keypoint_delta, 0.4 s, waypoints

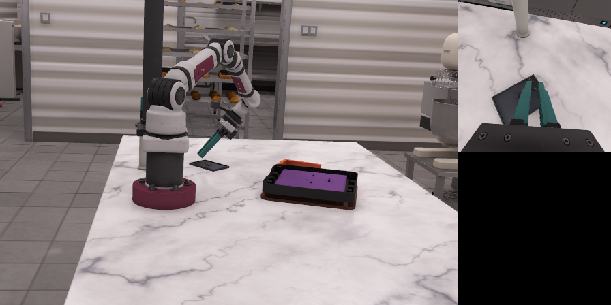R -69 460 1986, -63 77 -13, -20 0 98, 14. Camera 498, 1 22 97, 100 -5 0

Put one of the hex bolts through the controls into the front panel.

R501518500498500502499500502
